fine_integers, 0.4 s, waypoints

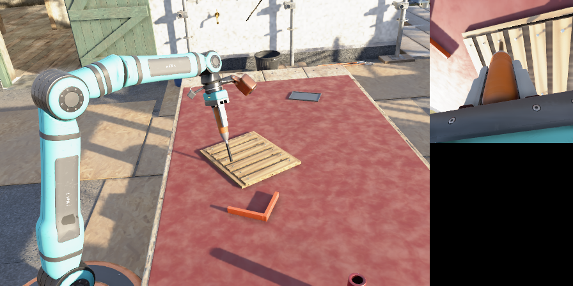R 582 437 172, 17 -30 -94, -46 82 -34, 34. Base. Camera 607 -868 832, -4 87 -49, 100 0 -8
58155,43716,17178,-7540,29110,-5135,3431,0,0,0

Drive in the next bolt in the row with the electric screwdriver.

58949,43157,18573,-7796,30148,-989,2455,21,-26,5
